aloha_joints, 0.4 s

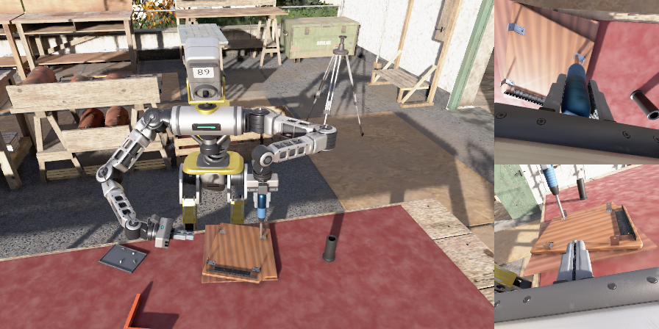R joints 41 39 -62 81 -40 54 -97, 444 -42 80, -3 98 -19, 100 3 -1, 2. L joints 94 57 -90 118 -86 92 -118, 383 223 186, 0 1 -100, -3 100 1, 32. Torso joints 374. Base. Camera 1407 168 1005, -85 0 -53, 0 100 0
[1.649, 1.001, -1.568, 2.063, -1.505, 1.611, -2.051, 0.29, 0.714, 0.687, -1.086, 1.413, -0.694, 0.949, -1.688, 0.01, 0.374, 0.000, 0.000, 0.000]

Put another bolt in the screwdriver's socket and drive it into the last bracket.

[1.642, 1.002, -1.571, 2.062, -1.510, 1.604, -2.054, 0.20, 0.714, 0.684, -1.087, 1.420, -0.700, 0.940, -1.691, 0.00, 0.374, 0.000, 0.000, 0.000]
